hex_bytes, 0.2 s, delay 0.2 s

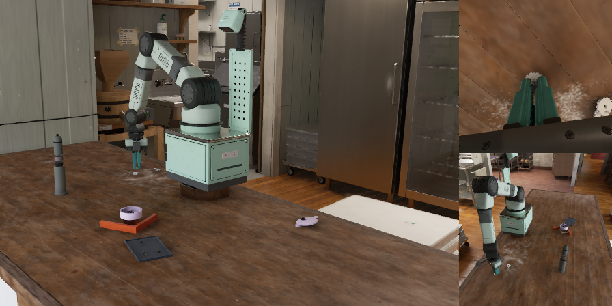R -405 583 2226, 0 100 0, 98 0 19, 9. Camera 597, 0 23 97, 100 -1 0

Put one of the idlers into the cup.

7F38007C0800800800FFF
